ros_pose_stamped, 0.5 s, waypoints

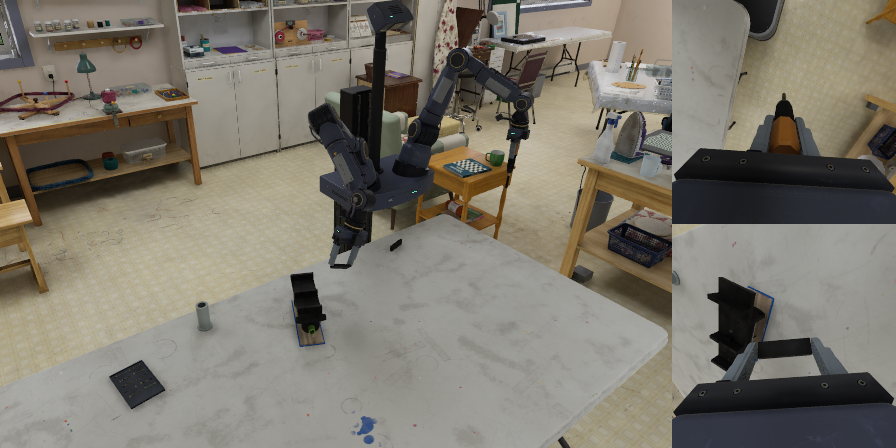R 438 -536 143, 3 -40 -92, 1 92 -40, 73. L 402 399 303, -1 0 -100, -25 97 0, 28. Base. Camera 1535 -1383 1081, -69 52 -50, 60 80 1
right_pose: {position: {x: 0.4376, y: -0.5358, z: 0.1431}, orientation: {x: 0.003, y: 0.979, z: -0.202, w: 0.015}}
right_gripper: {position: 0.0734}
left_pose: {position: {x: 0.4016, y: 0.3990, z: 0.3027}, orientation: {x: 0.127, y: -0.992, z: -0.002, w: 0.003}}
left_gripper: {position: 0.0281}
base: {forward: 0.0000, left: 0.0000, turn_left: 0.000}

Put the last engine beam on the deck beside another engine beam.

right_pose: {position: {x: 0.4898, y: -0.6748, z: 0.1610}, orientation: {x: 0.149, y: 0.940, z: -0.137, w: 0.275}}
right_gripper: {position: 0.0595}
left_pose: {position: {x: 0.4016, y: 0.3986, z: 0.3038}, orientation: {x: 0.127, y: -0.992, z: -0.002, w: 0.003}}
left_gripper: {position: 0.0000}
